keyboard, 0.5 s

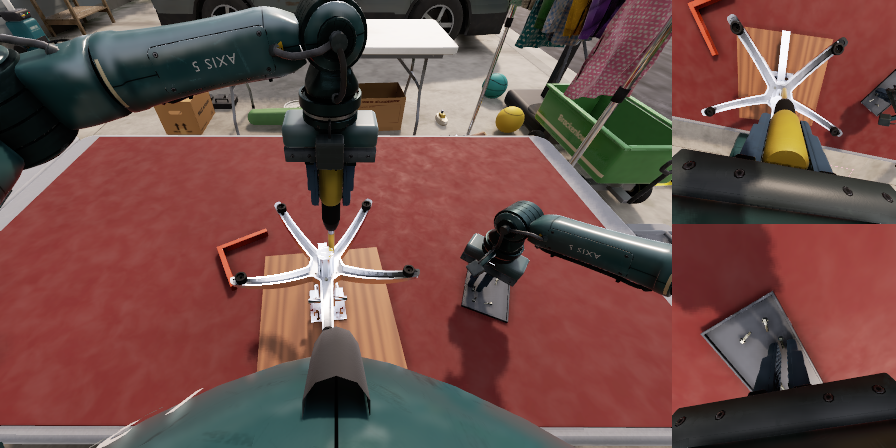R 325 586 357, -1 100 -1, -77 0 64, 10. L -8 287 324, -1 100 -2, 100 1 0, 34. Base. Head 0 47. Camera 602, 0 73 68, 100 0 0

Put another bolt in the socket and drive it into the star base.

R> f1 x8 L> w1 x34
